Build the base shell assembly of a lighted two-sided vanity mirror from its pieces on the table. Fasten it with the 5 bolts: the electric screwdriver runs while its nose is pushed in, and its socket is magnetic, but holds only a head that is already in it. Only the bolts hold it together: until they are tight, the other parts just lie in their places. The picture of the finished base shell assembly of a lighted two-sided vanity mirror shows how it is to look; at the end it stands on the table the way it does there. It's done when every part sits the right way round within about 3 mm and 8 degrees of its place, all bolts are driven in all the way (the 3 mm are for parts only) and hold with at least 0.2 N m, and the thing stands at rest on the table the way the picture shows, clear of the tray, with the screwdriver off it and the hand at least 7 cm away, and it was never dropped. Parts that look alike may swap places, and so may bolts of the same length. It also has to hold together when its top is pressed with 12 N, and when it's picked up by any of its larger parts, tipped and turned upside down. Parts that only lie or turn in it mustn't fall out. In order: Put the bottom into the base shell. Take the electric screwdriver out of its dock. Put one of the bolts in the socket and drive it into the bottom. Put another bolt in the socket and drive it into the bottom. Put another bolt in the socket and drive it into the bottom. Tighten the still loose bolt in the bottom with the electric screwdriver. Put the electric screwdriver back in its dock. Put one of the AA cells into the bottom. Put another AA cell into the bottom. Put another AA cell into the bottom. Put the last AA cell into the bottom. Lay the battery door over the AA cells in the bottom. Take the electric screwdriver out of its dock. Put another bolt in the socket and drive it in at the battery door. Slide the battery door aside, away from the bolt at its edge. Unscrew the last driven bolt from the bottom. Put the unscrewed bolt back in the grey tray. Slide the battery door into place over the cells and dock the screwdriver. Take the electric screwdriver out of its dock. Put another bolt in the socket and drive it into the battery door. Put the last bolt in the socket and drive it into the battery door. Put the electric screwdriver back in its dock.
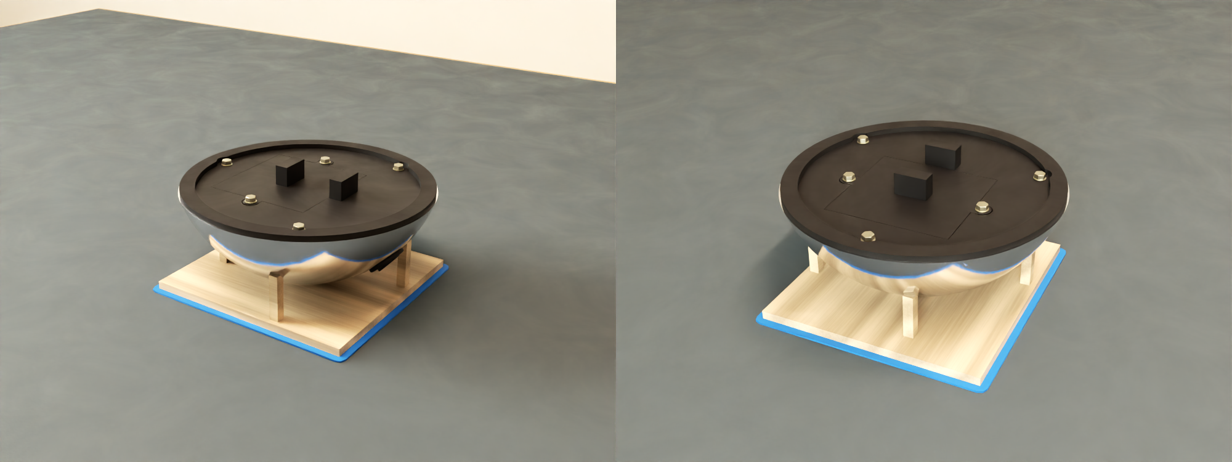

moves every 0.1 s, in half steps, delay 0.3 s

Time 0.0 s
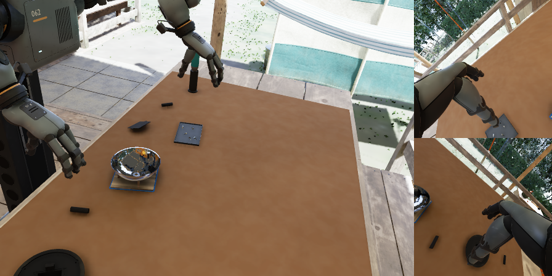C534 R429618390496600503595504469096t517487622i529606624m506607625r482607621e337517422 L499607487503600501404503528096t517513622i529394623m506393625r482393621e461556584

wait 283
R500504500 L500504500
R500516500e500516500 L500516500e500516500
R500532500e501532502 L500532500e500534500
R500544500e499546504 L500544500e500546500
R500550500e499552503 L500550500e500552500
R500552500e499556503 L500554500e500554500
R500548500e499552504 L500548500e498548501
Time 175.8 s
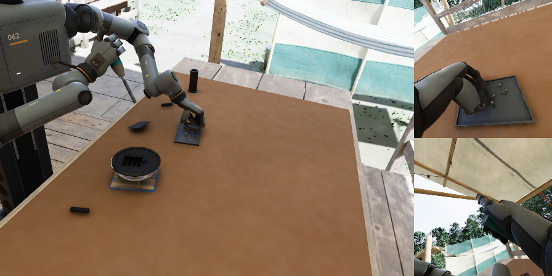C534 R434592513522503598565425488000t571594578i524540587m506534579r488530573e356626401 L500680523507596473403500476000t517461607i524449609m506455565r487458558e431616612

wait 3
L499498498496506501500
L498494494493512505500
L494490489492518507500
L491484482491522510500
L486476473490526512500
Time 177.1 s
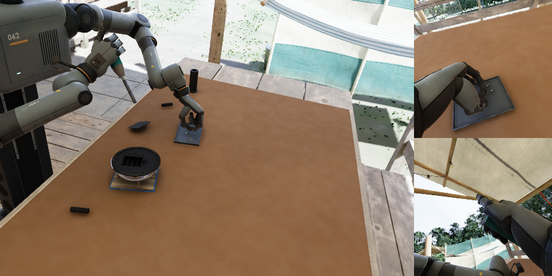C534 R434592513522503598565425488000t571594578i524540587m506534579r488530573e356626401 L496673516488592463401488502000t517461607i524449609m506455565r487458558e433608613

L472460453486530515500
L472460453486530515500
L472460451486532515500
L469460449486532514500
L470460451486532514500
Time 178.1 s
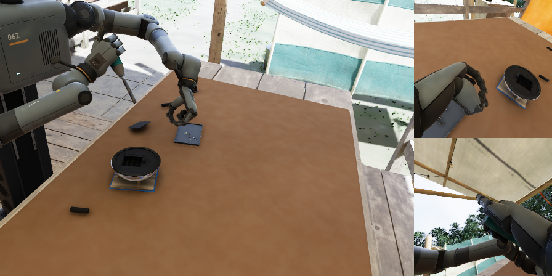C534 R434592513522503598565425488000t571594578i524540587m506534579r488530573e356626401 L479650491441571461426473562000t518461607i524449609m506455565r487458558e444605604

L467460448486532514500
L468462452486532514500
L467464455486530515500
L466466457488528513500
L468470463489526510500e515506446
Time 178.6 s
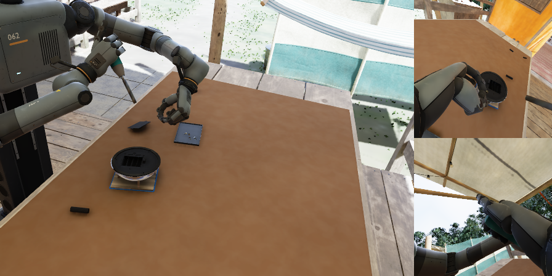C534 R434592513522503598565425488000t571594578i524540587m506534579r488530573e356626401 L469638477422556474454476586000t518461607i524449609m506455565r487458558e452614586

L470474468489524510500
L475480477491520510500
L479484484493516509500
L482490492496510506500
L482494496497506503500
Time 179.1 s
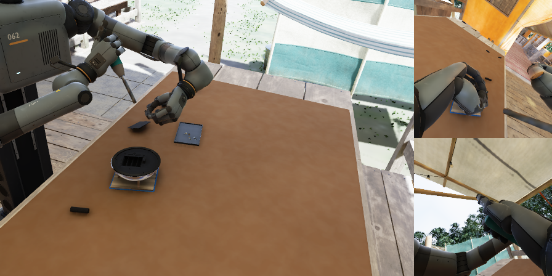C534 R434592512522503598565425488000t571594578i524540587m506534579r488530573e356626401 L462630469412546487477482595000t518461607i524449609m506455565r487458558e455616574

hold
hold
hold
hold
hold
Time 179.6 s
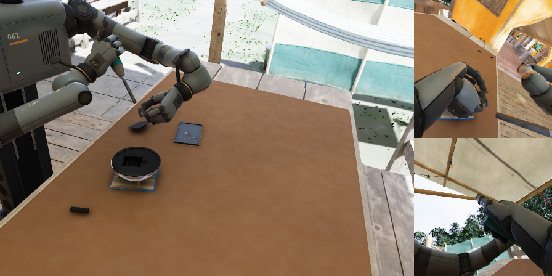C534 R434592513522503598565425488000t571594578i524540587m506534579r488530573e356626401 L458628468410542492484484597000t518461607i524449609m506455565r487458558e455618570

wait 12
L497500503
L495508515
L492514524
L491516529
L491512529499500498500
L491508522
L492502518
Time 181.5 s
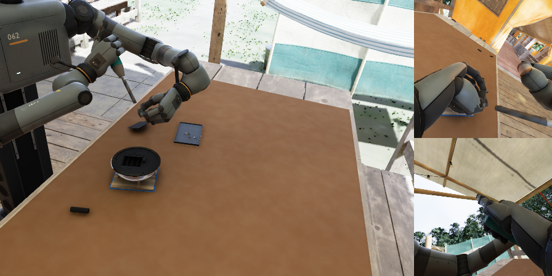C534 R434592512522503598565425488000t571594578i524540587m506534579r488530573e356626401 L457630471410542492484484597000t518461607i524449609m506455565r487458558e454619573

L492498518
L491498516
Lt501497498
L499498503
hold
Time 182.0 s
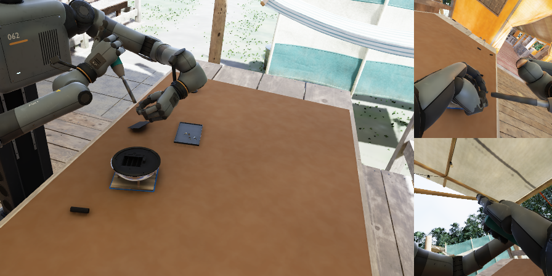C534 R434592512522503598565425488000t571594578i524540587m506534579r488530573e356626401 L455632477410543492484485597000t518461607i524449609m506455565r487458558e452619579

hold
hold
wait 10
L498498501499504504500
L497498499496510512500
L496498499492514518500
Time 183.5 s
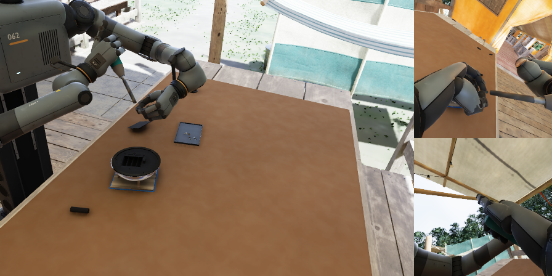C534 R434592512522503598565425488000t571594578i524540587m506534579r488530573e356626401 L454632478410543492484485597000t518461607i524450609m506455565r487458558e452619580

L496496499488516521500
L496496499490514519500
L496498501495508510500
L497498503
hold
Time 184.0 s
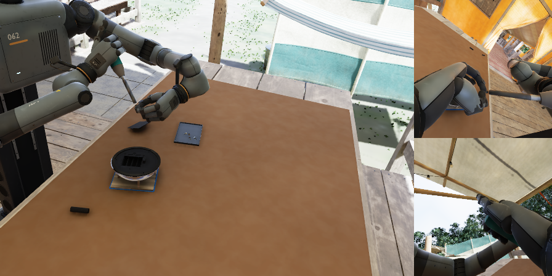C534 R434592512522503598565425488000t571594578i524540587m506534579r488530573e356626401 L454631478405530499496490599000t518461607i524450609m506455565r487458558e452623573

L498498501
L498498501
hold
hold
hold
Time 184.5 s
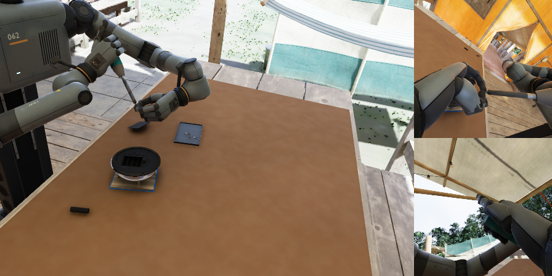C534 R434592513522503598565425488000t571594578i524540587m506534579r488530573e356626401 L453630479404528501498491600000t518461607i524450609m506455565r487458558e452623573

hold
hold
hold
hold
L498498501
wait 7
L498498501
hold
hold
hold
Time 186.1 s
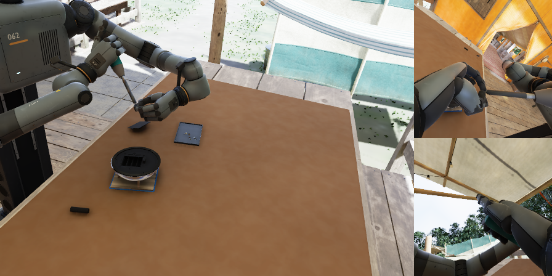C534 R434592512522503598565425488000t571594578i524540587m506534579r488530573e356626401 L453630479404528501498491600000t518461607i524450609m506455565r487458558e452623573

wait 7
L498500501
L496500501499500498500
L496500501498498494500
L498498501499496490500
L498496501498494488500e501488521
L499496503497492484500
L499496503495490480500
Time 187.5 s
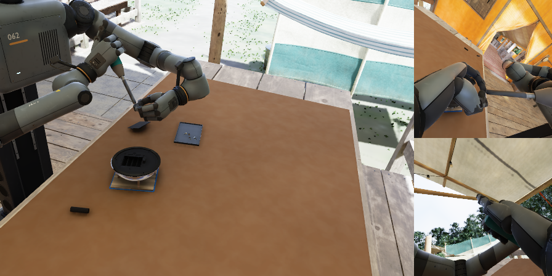C534 R434592513522503598566426488000t571594578i524540587m506534579r488530573e356626401 L453630479404529500498492600000t518461607i524449609m506455565r487458558e452623574

L501496502494490479500
L501496502496492482500
L501496502498494488500
hold
hold
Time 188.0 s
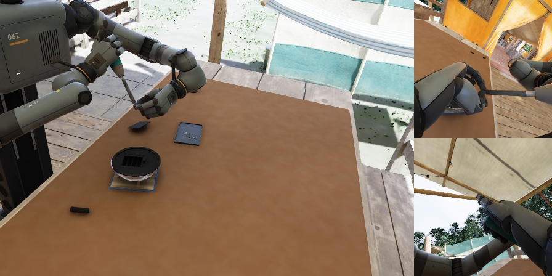C534 R434592513522503597566426487000t571594578i524540587m506534579r488530573e356626402 L453630479410544492489496599000t517461607i524450609m506455565r487458558e451620580

hold
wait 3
L498498501500498500500
L500498500496494501500
L501500502493490505500
L499500503489484510500t502497499
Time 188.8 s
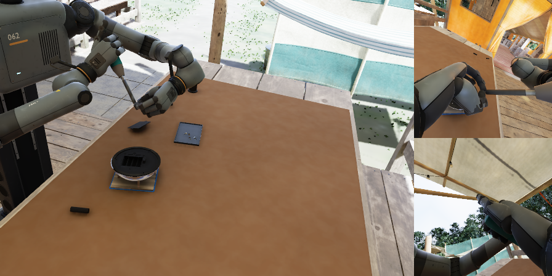C534 R434592513522503598566425488000t571594578i524540587m506534579r488530573e356626402 L453630479413548489486497599000t517461607i524450609m506455565r487458558e451620582

L499500503486480514500
L498500505485476516500
L498502505485476516500
L497502503484476514500
L498502501486478514500
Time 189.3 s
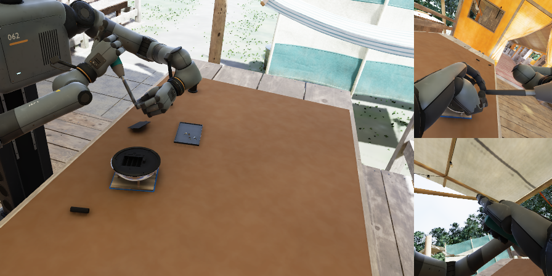C534 R434592513522503598565425488000t571594578i524540587m506534579r488530573e356626401 L453629479412541476475504597000t517461607i524449609m506455565r487458558e447623587

L499500503488482513500
L498500501490488508500
L498500501
hold
hold
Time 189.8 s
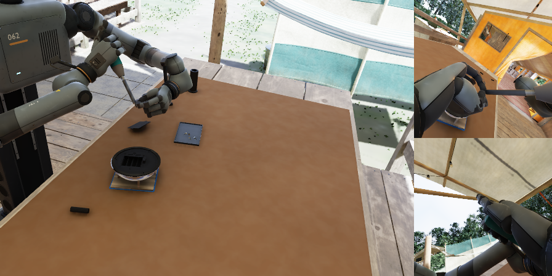C534 R434592513522503598566425488000t571594578i524540587m506534579r488530573e356626401 L453629479415525453455512588000t517460607i524449609m506455565r487458558e438629595

hold
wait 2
L498500501499496503500
L498500501494490506500
L498500501491486510500e478512516
L499500503488482513500
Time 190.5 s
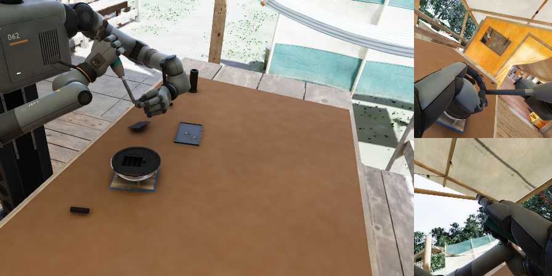C534 R434592512522503598566425488000t571594578i524540587m506534579r488530573e356626401 L453629478416522450451513586000t517460607i524449609m506455565r487458558e436630596

L497500503484478514500
L496502501482474515500
L496502501484474514500
L497500503486478514500
L496500501488482513500
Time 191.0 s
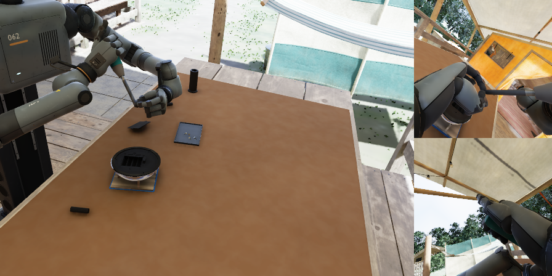C534 R434592513522503598565425488000t571594578i524540587m506534579r488530573e356626401 L453629478426506433435517574000t518460607i524449609m506455565r487458558e426637600

L498500501489486510500
L498500501
hold
hold
hold
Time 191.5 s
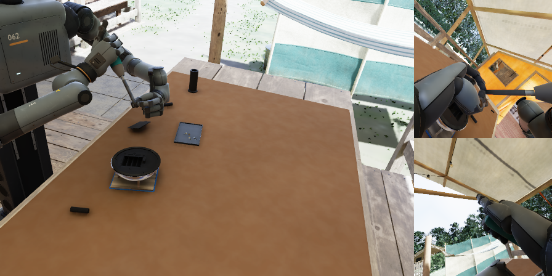C534 R434592513522503598565425488000t571594578i524540587m506534579r488530573e356626401 L453629478437492423423517562000t518460607i524449609m506455565r487458558e417643601

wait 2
L500498500499496503500
L500500500496492506500
L498500501490486508500
L496500501487482511500
L494500500484478514500
L496502499485476516500
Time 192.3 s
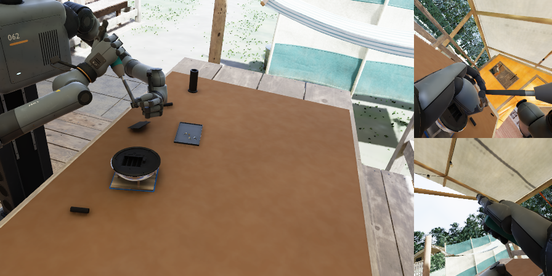C534 R434592513522503598565425488000t571594578i524540587m506534579r488530573e356626401 L453629478440488421420516558000t518460607i524449609m506455565r487458558e415643601

L496502501485476516500
Ri500499492 L496500501484476514500e432528477
L496500501487480511500
L497500499491486510500
L497500499494492506500
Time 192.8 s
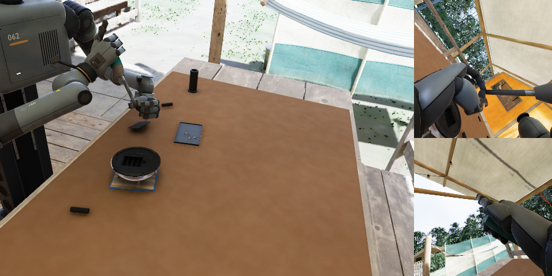C534 R434592513522503598565425488000t571594578i524540587m506534579r488530573e356626401 L453629478460469413408512538000t518460607i524449609m506455565r487458558e400652597

hold
Rm500501492
hold
hold
hold
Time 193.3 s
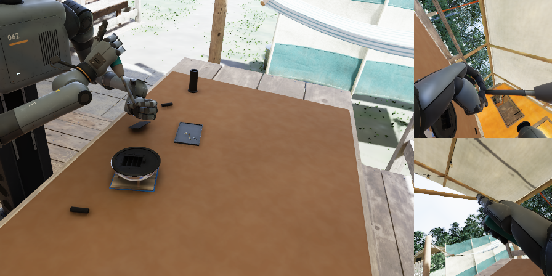C534 R434592513522503597565425488000t571594578i524540587m506534579r488530573e356626401 L453629477471462412404509528000t517460607i524449609m506455565r487458558e390655592

Lt502498499i500503499
L500500500t501499499i500502499m500500501r500500501
Lm500501502r500500502
L502500499t501500500i500501499m500501503r500501503
L501502497m500501503
L503504497m500500503r500501502
L503506497r500500502
L503506497m500500502r500500502
L502506495
L502506495r500500501
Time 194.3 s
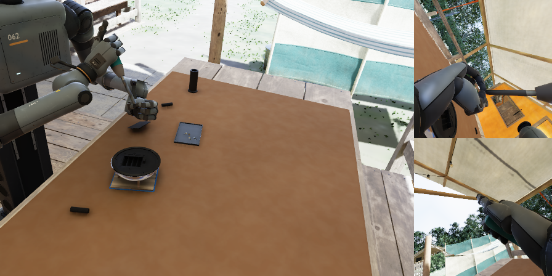C534 R434592512522503598565425488000t571594578i524540587m506534579r488530573e356626401 L453629477471462413405509528000t518461607i524449609m506456569r487459561e390656591

L508506497t499500500m500500501
L516504498r500500501
L523500500m500500501
L524496502
L523492505
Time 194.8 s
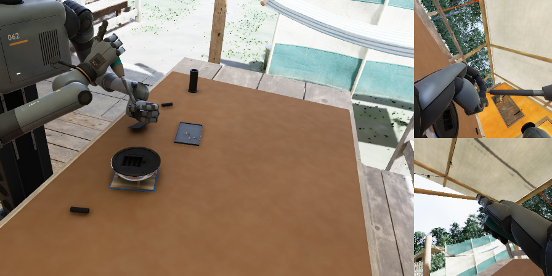C534 R434592512522503598565425488000t571594578i524540587m506534579r488530573e356626401 L455631476471462413404509528000t518461607i524450608m506456571r487459563e391657589

L523490505500498500500
L520492503
hold
L503498501
hold
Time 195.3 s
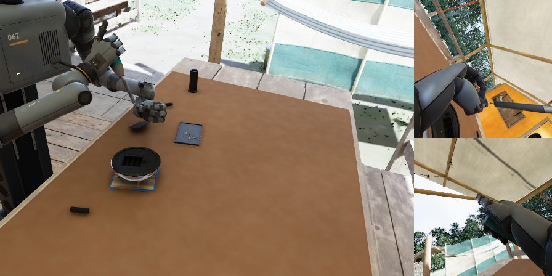C534 R434592513522503598565425488000t571594578i524540587m506534579r488530573e356626401 L461630477471462412404509528000t517461607i524450608m506456572r487459564e395657589

hold
hold
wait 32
R499498496499500503500 L499500498501502496500t501495497i500505497
R500498489501500510500 L499502498503502490500t502488494i499510493m500500498r500500499
R501500474505498515500 L500506494505502483500t502490495i500508494m500500499
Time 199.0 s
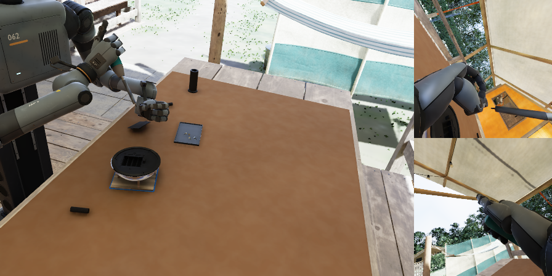C534 R434592513522503598565425488000t571594578i524540587m506534579r488530573e356626401 L463629477471462412404509528000t517461607i524450608m506456572r487459564e396656589

R503504456509496520500 L500508489506504476500t501495498i500503498m500500501r500500501e523498492
R508510438511496524500 L502508482507506472500t501504501i501494501m500500504r500501503
R511514424514496527500 L503512478510506469500t500503501
R515520416516496528500 L503512473511506466500t500506501i501492501
R519522410521496529500 L502512470511506466500t500502501i500497501r500500501
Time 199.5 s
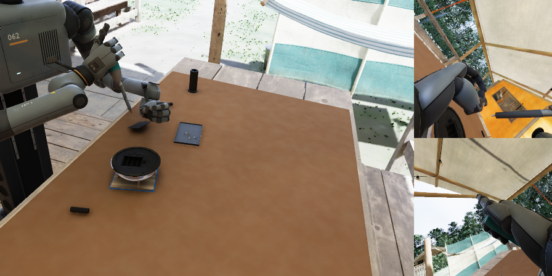C534 R435593505520500598575436485000t571594578i524540587m506534579r488530573e352622398 L462631475464470412407521531000t517459606i524451608m506457572r487459564e399657587

R523524411520496527500 L503514467511506464500t500505500i500496500
R525526417521496524500 L503514467511508464500t500503500
R524524425521496522500 L501514466511508464500
R521524439520496520500 L501514466511506466500
R517520453517496517500 L501512466511506466500
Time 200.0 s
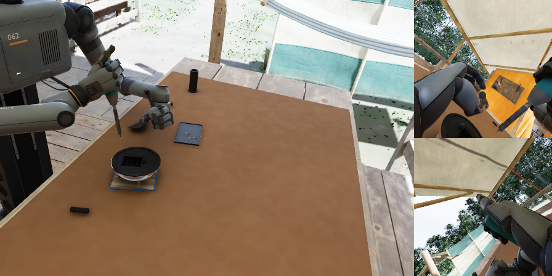C534 R441599481518487598589460478000t571594578i524540587m506534579r488530573e343605390 L463636467452492412420545540000t517465607i525443609m506456575r487460567e409656581

R514516463513496512500 L500512464511506464500
R511510477510498509500i500499492 L500514464511506464500
R506510487509500507500 L500514464511506464500
R502506495506500504500 L500514464511506464500e540482481
L498514465511506464500
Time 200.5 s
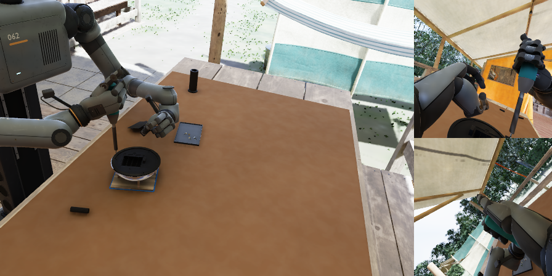C534 R446605467517473595595479477000t571594578i524540587m506534579r488530573e341600389 L463642457448518416441564550000t517466607i525441609m506456575r487460567e419654574

L499512467511506464500
R499498503498500501500 L499512467511506466500
L499512467511506466500
L499510467511506464500
L499510468511506464500
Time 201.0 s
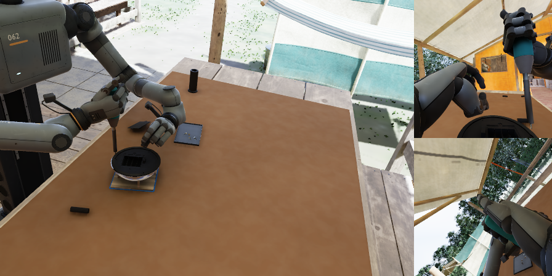C534 R447606466518469594596483476000t571594578i524540587m506534579r488530573e341601389 L463647448453543423468573560000t517466607i525441609m506456575r487460567e429650568

L498510471511506466500
L497508473510506469500
L496506478509504471500
L497504484508504474500
L498502488505504479500
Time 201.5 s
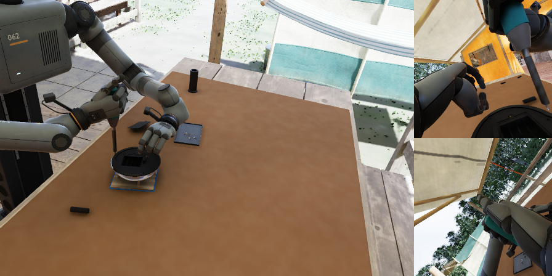C534 R447606466518469594596483476000t571594578i524540587m506534579r488530573e341601389 L464652440466564431495572569000t517466607i525441609m506456575r487460567e437644562

L499502492505504483500
L499500496504502488500
L498498501502500493500
L498498501
hold
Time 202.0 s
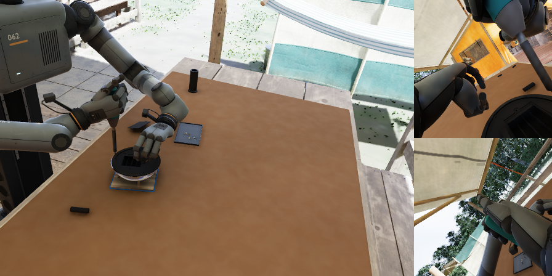C534 R447606466518469594596483476000t571594578i524540587m506534579r488530573e341601389 L464654436477574436512567573000t517466607i525441609m506456575r487460567e441641559

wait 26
R500498500
R501502497
R503508497
R503510497
R501510497
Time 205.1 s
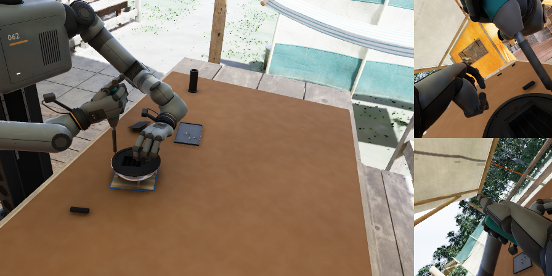C534 R447606466518469594596483476000t571594578i524540587m506534579r488530573e341601389 L464653436479574437513567573000t517466607i525441609m506456575r487460567e442640559

R501508497
R500508500
hold
R500502500
hold
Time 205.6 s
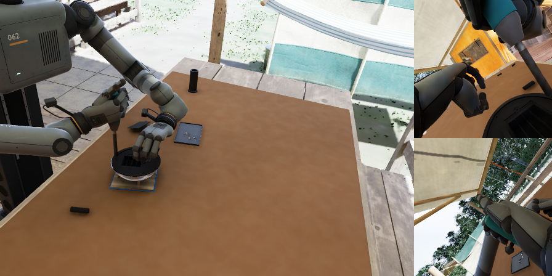C534 R448609465518469594596483476000t571594578i524540587m506534579r488530573e342602389 L464653436479574437513566573000t517466607i525441609m506456575r487460567e442640559

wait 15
R499498503
R499500503
hold
R499500503
hold
hold
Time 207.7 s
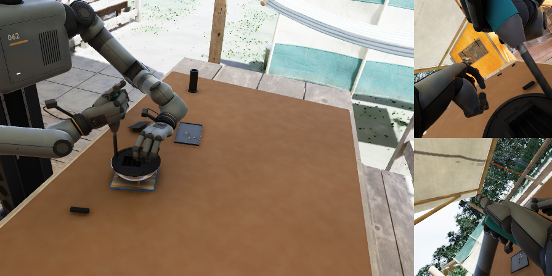C534 R448610465518469594596483476000t571594578i524540587m506534579r488530573e342602390 L464653436479574437513567573000t517466607i525441609m506456575r487460567e442640559

R500498500
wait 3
R501500502
hold
R500502500
hold
R498502501
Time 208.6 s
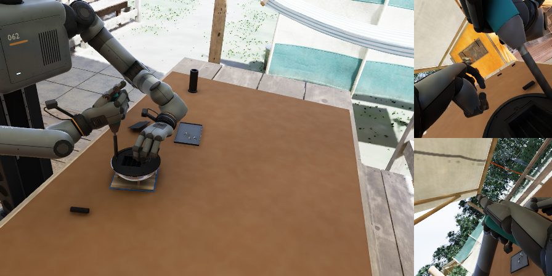C534 R448610465518469594596483477000t571594578i524540587m506534579r488530573e343603390 L464653436479574437513567573000t517466607i525441609m506456575r487460567e442640559

R498504501
R500504500
R501502502
R501502502
R500502500
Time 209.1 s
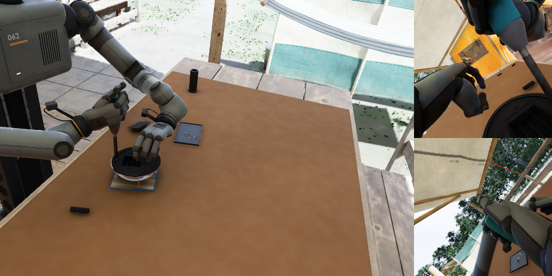C534 R448611465518470594596483476000t571594578i524540587m506534579r488530573e343603390 L464653436479574437513567573000t517466607i525441609m506456575r487460567e442640559

hold
hold
hold
hold
R500498500
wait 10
R498498501
hold
hold
R498498501
hold
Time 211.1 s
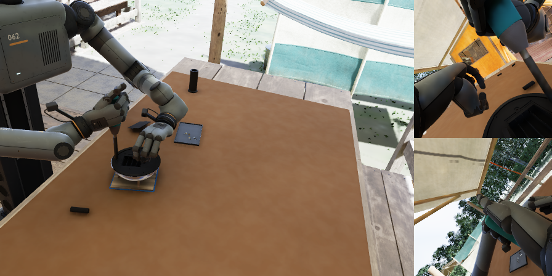C534 R448612465518469594596483476000t571594578i524540587m506534579r488530573e343603390 L464653436479574437513567573000t517466607i525441609m506456575r487460567e442640559

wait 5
R500502500
R500508500
R500512500
R500510500
hold
R499508498
hold
hold
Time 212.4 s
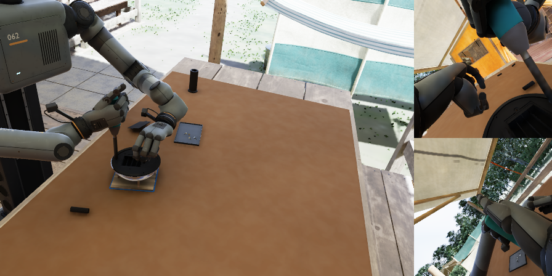C534 R448613465517470594596483477000t571594578i524540587m506534579r488530573e343604390 L464653436479574437513567573000t517466607i525441609m506456575r487460567e442640559

R501508497
R501510497501500502500
hold
hold
hold
